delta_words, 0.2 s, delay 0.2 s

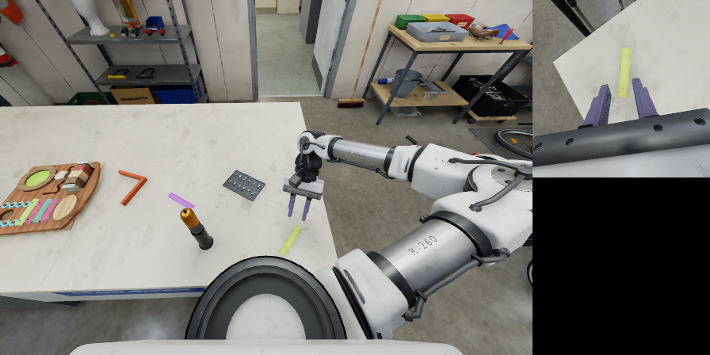R 96 553 287, -14 84 -53, -95 5 32, 32. Base. Head 0 52. Camera 657, 0 79 62, 100 0 0

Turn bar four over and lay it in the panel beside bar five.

R right 1 down 25 near 22 tipnear 3 cw 14 tipleft 4 B500500500 E500500
